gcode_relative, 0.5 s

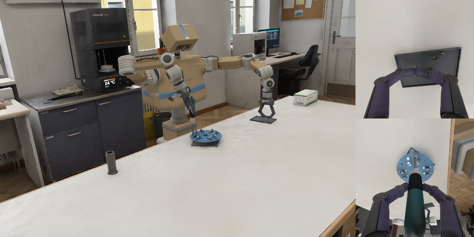R 405 -224 193, 13 35 -93, -94 34 0, 24, tips 0 -19 145, 0 21 146. L 488 347 23, 1 -1 -100, -100 -9 -1, 0, tips 0 8 129, 0 -6 130. Base. Camera 1536 -1216 643, -75 59 -31, 63 77 -7

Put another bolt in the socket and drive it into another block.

T1 G91 G1 X1.8 Y14.4 Z41.9 A0.0 B0.0 C0.0 S9.1
T2 G91 G1 X-6.1 Y-28.6 Z17.0 A-6.9 B-4.4 C3.1 S0.0
